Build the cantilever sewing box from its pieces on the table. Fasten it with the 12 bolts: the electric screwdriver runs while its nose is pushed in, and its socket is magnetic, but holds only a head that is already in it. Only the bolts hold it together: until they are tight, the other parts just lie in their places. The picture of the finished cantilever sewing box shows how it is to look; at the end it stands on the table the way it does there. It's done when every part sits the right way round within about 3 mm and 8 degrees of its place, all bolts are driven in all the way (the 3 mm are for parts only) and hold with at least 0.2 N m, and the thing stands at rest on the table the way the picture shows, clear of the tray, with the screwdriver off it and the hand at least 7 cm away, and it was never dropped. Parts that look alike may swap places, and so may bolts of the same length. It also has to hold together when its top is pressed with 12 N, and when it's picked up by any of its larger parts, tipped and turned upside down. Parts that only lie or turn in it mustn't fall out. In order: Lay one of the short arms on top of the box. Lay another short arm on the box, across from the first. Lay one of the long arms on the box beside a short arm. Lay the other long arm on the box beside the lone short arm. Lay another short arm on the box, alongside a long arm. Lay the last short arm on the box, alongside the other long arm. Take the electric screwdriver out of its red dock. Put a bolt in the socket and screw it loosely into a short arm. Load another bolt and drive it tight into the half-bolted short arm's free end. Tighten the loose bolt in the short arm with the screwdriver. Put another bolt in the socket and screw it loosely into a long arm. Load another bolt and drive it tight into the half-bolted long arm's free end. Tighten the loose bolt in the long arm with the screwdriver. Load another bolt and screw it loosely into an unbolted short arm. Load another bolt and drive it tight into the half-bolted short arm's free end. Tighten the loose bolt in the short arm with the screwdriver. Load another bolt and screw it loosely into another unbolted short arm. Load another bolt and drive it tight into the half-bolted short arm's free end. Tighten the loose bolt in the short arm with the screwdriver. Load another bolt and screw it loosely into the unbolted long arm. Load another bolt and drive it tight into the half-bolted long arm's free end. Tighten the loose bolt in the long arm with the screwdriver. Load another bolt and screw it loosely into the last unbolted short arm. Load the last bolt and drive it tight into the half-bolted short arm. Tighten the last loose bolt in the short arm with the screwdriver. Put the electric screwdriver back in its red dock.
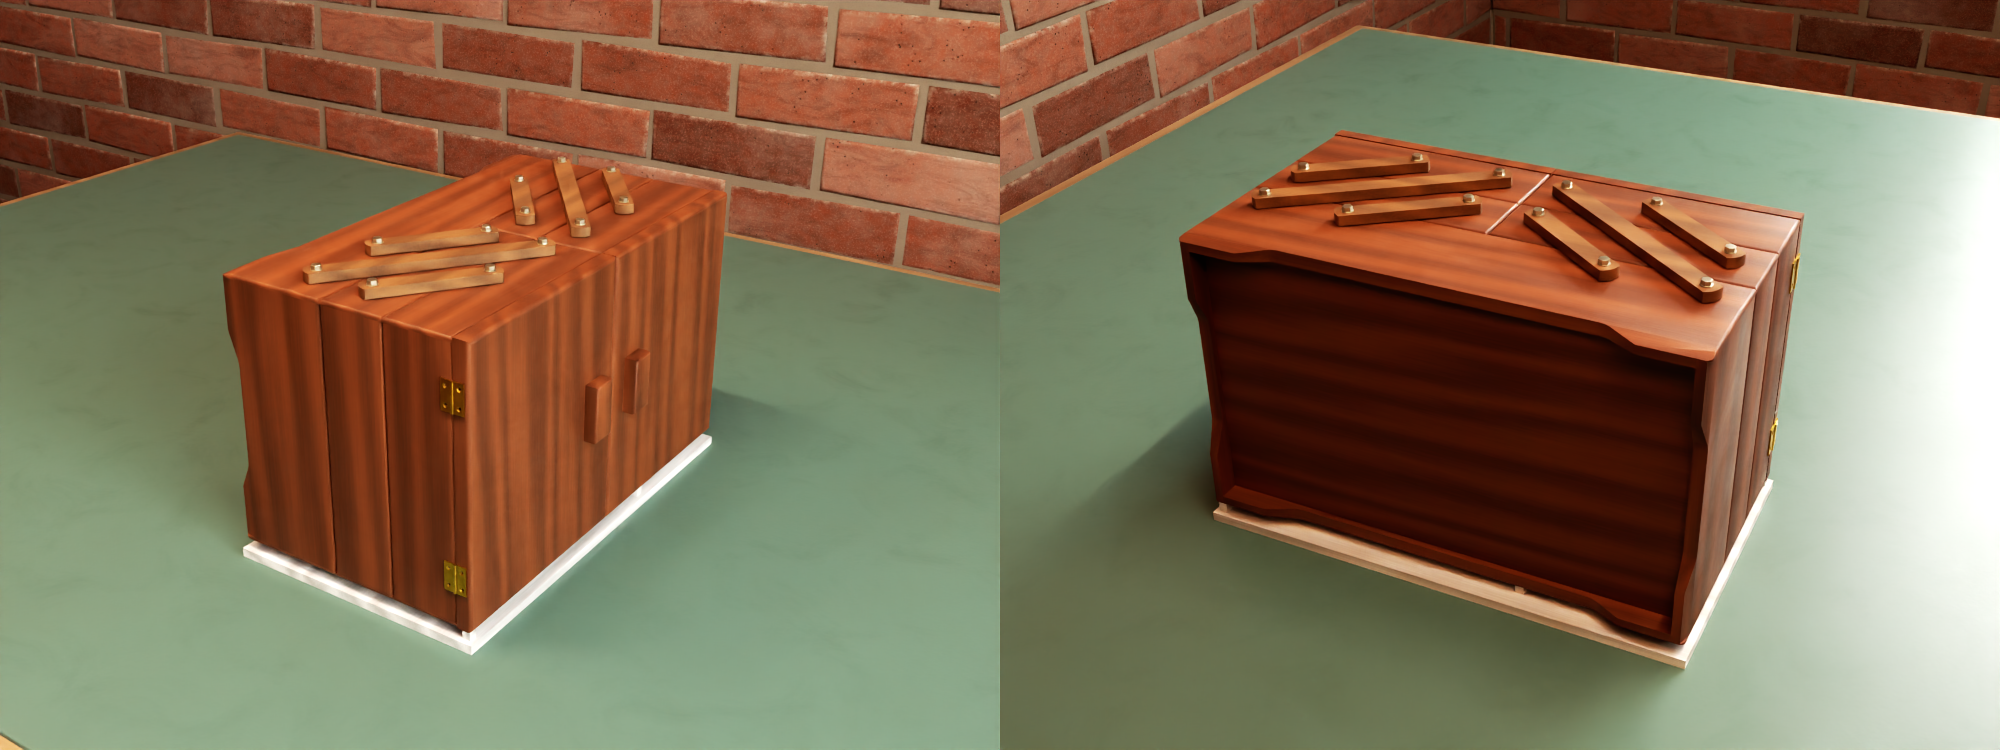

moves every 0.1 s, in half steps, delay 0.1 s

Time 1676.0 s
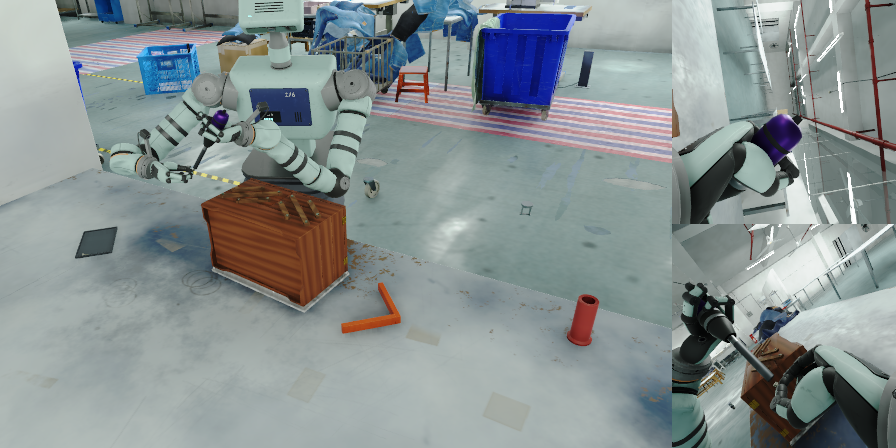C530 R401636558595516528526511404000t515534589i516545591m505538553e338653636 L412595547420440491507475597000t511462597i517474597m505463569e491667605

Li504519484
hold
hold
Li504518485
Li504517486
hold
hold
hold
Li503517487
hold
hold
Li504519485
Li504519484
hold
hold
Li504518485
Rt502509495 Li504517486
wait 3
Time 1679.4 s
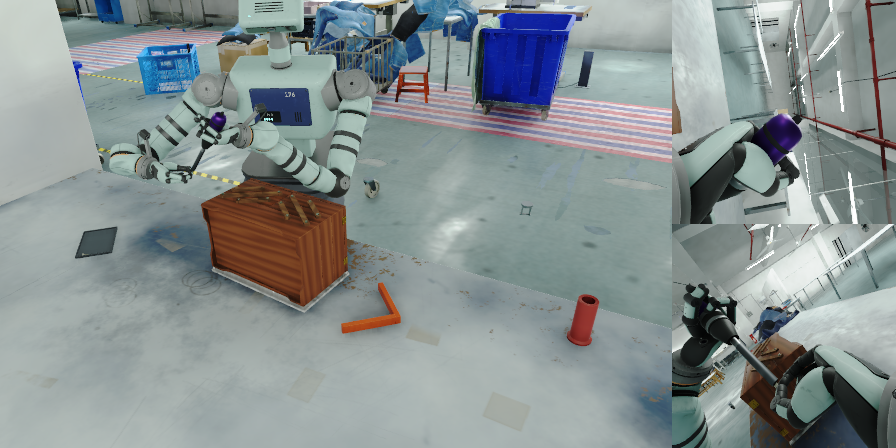C530 R401636558595516528526511404000t515534590i516545591m505538553e338653636 L411596547420441491507475597000t511462596i517474597m505463569e492667604

L497494510
L497494510i504519485
L498494508i504519484
hold
R504496502 L502496504
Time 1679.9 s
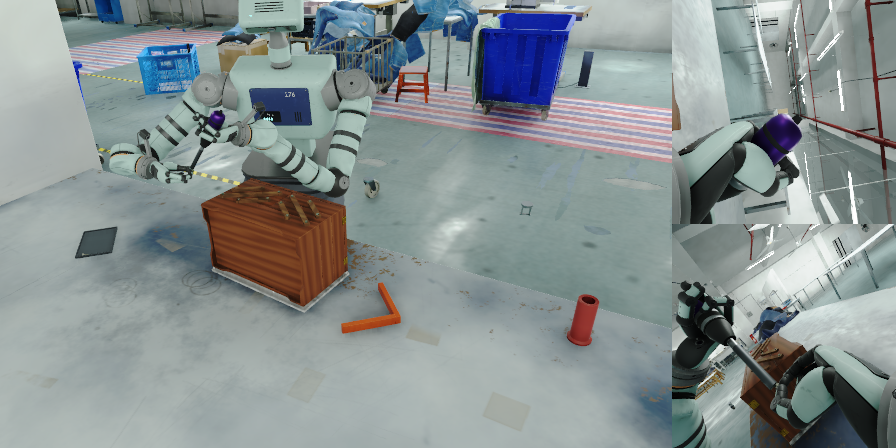C530 R401636558595516528526510404000t515534590i516545591m505538553e339653636 L410595549420441491507475596000t511462597i517473597m505463569e491666605

Li504518485
Li504517486
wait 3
Li503517487
hold
hold
Li504519485
L502494502i504519484
Le504496492
L506492500
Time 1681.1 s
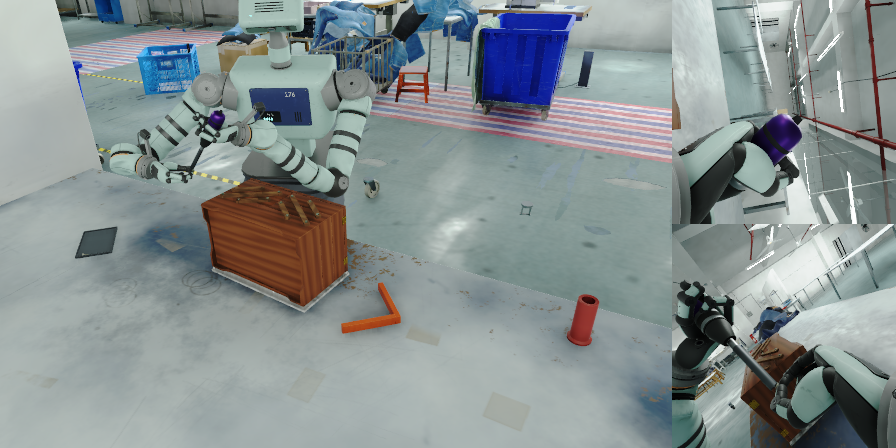C530 R401636558595516528526511404000t515534590i516545591m505538553e339653636 L410595549420441491507475597000t511462597i517473597m505463569e491666604

L508488500i504518485
L510486499i504517486
L512484497
L512484497
L510486499
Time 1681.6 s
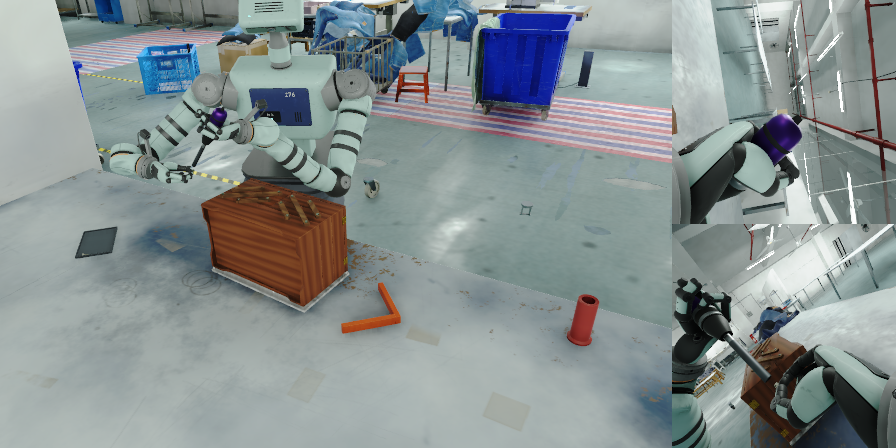C530 R401636558595516528526510404000t515534590i516545591m505538553e339653636 L412593547420441491507475597000t511462597i517474597m505463569e493665602

L508490500i503517487
L504492502
hold
Li504519485
Li504519484
hold
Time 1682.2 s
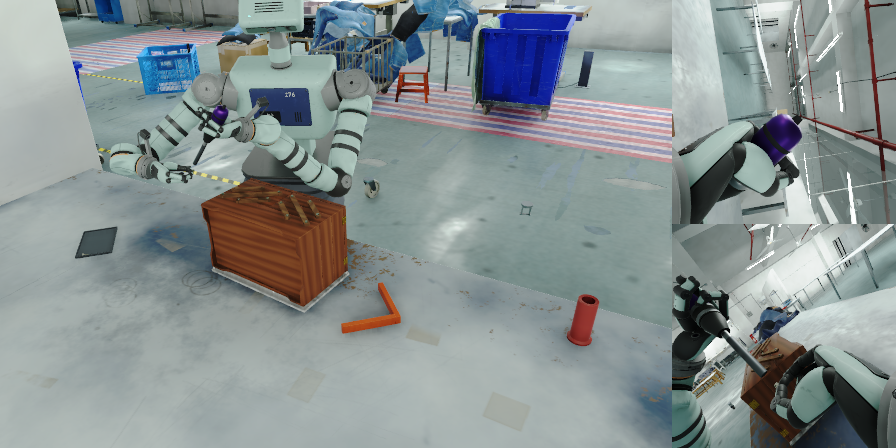C530 R401636558595516528526510404000t515534590i516545591m505538553e339653636 L413592547420441491507475597000t511462596i517473598m505463569e493665601

hold
Li504518485
Li504517486
hold
hold
hold
Li503517487
hold
hold
Li504519485
Li504519484
hold
hold
Li504518485
Li504517486
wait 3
Li503517487
hold
hold
Li504519485
Li504519484
hold
hold
L502496502i504518485
L502498502i504517486
L502502502
L500506502
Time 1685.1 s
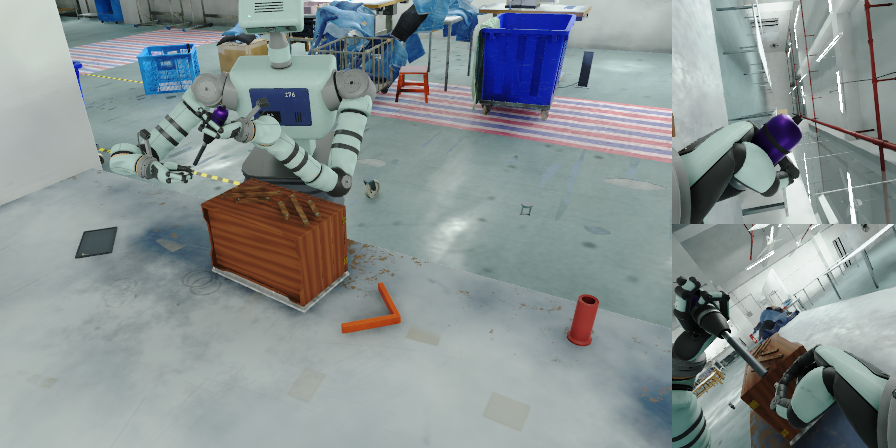C530 R401636558595516528526510404000t515534590i516545591m505538553e339653636 L413593547420440491507475597000t511462597i517474597m505463569e493665602

L500508500
L500504500i503517487
L500502502
hold
Li504519485
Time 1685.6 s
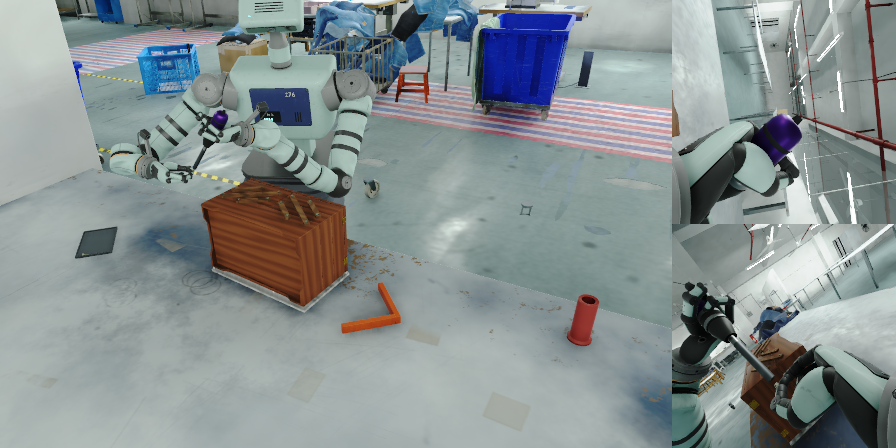C530 R401636558595516528526510404000t515534590i516545591m505538553e339653636 L412595547420440491507475597000t511462597i517474597m505463569e493666603

Li504519484
hold
hold
Li504518485
Li504517486
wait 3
Li503517487
hold
hold
Li504519485
Rt503510494 Li504519484
hold
hold
Li504518485
Li504517486
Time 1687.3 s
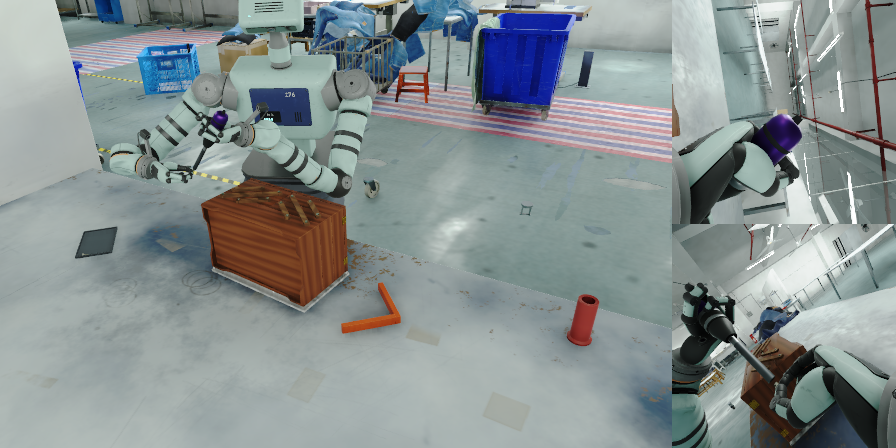C530 R401636558595516528526510404000t516534590i516545591m505538553e339653636 L412595547420440491507475597000t511462597i517474597m505463569e493666603

hold
hold
L500496502
L496496504i503517487
Rt501510494i502491494 L496498504
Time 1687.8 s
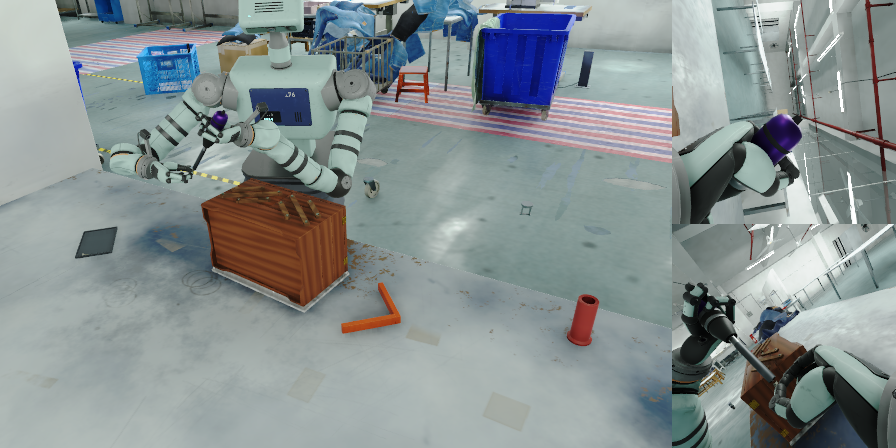C530 R401636558595516528526511404000t517534590i516544590m505538553e339653636 L411595547420440491507475597000t511462596i517474597m505463569e492666603

L498500504
L498502502i504519485
L498502502i504519484
hold
hold
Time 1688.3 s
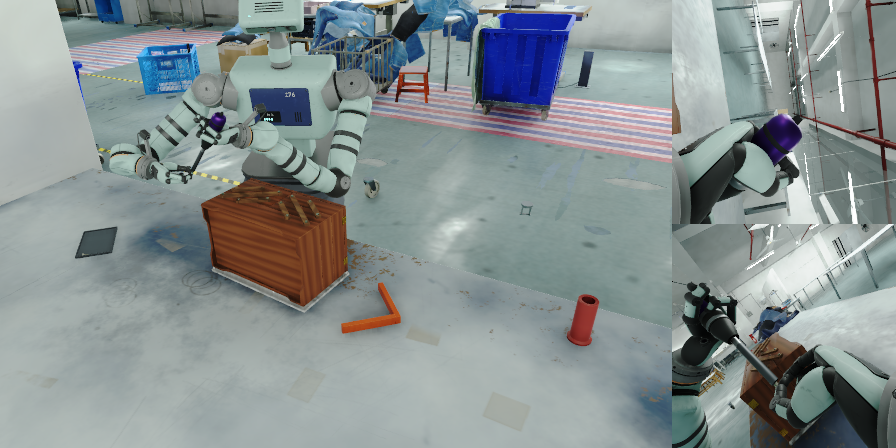C530 R401636558595516528526511404000t515534590i516545590m505538553e339653636 L411596547420441491507475596000t511462597i517473597m505463569e492666604

L500496506i504518485
L498494508i503517486e496500500
L497492510
R504492502t502510493 L497492510
L498494508i504517486
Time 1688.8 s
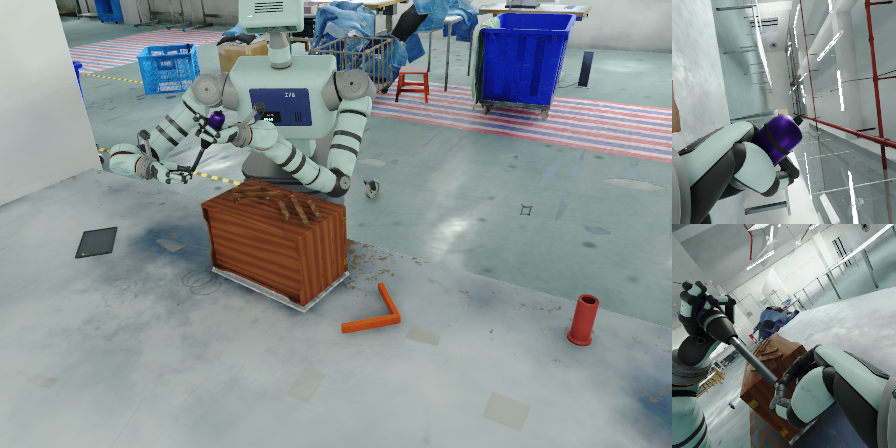C530 R401636558595516528526511404000t515534590i516544590m505538553e338653636 L410595548420441491507475597000t511462597i517474597m505463569e492666604

hold
hold
Li503517487
hold
hold
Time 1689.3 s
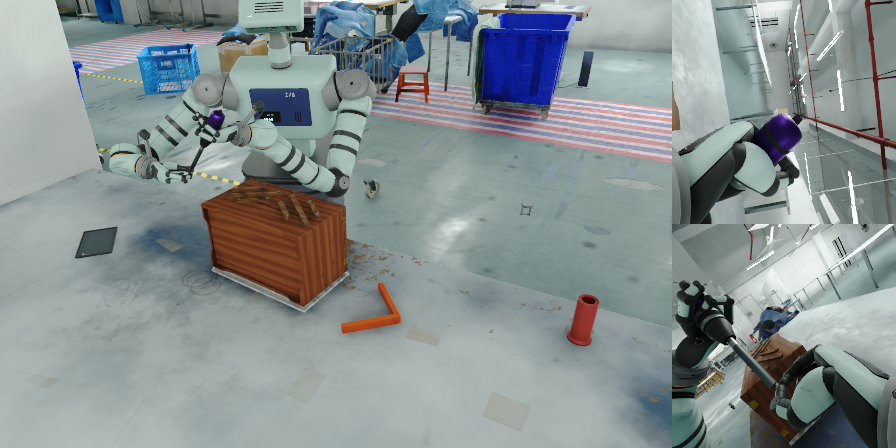C530 R401636558595516528526511404000t515534590i516545590m505538553e338653636 L410595548420441491507475597000t511462596i517473598m505463569e491666604

R504496504 Li504519485
Li504519484
hold
hold
Li504518485
Li503517486
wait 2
L504494502i504517486
L506490500
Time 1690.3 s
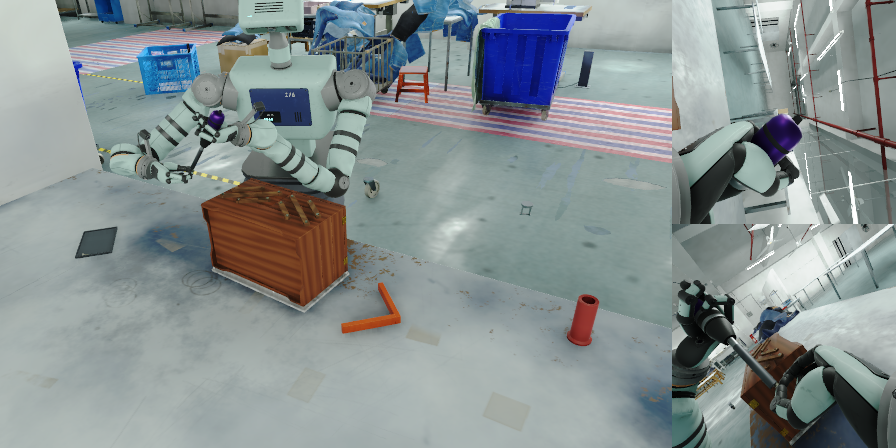C530 R401636558595516528526510404000t515534590i516545590m505538553e338653636 L410595548420441491507475596000t511462597i517474597m505463569e491666604

L510486499
R502496502 L512484499i503517487
L512482497
Rt502511493 L512484497
Ri502492495 L510488499i504519485
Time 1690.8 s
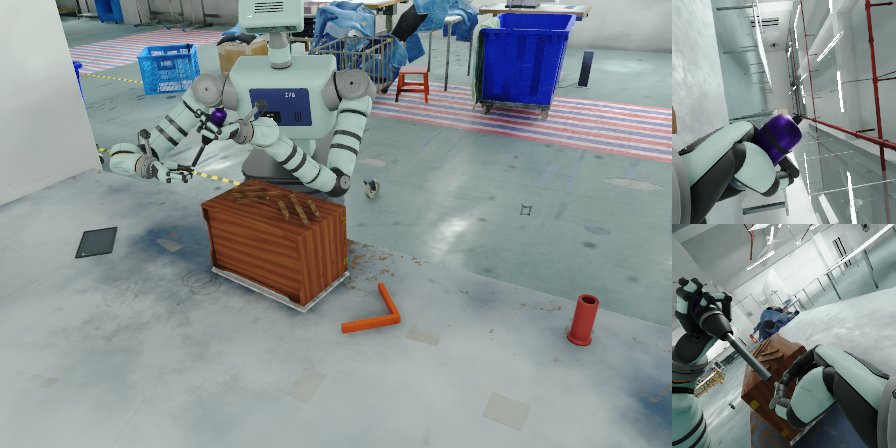C530 R401636558595516528526510404000t516534590i516545590m505538553e338653636 L412593547420441491507475597000t511462596i517473598m505463569e492665602

L506490502i504519484
hold
L502494502
Li504518486
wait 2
Li504519484
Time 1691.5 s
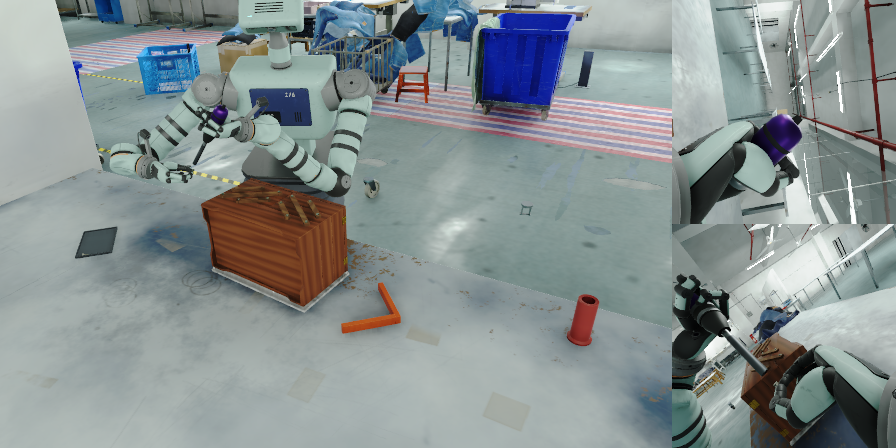C530 R401636558595516528526510404000t516534590i516545590m505538553e338653636 L413592547420441491507475597000t511462597i517474597m505463569e493665601

hold
Rt501511493
Li504517486
hold
hold
hold
Li503517487
hold
hold
Li504519485
Li504519484
hold
hold
Li504518485
Li504517486
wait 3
Li503517487
hold
hold
Li504519485
Li504519484
hold
hold
Li504518485
Li504517486
hold
hold
Rt501511492
Li503517487
L502498502
L502502502
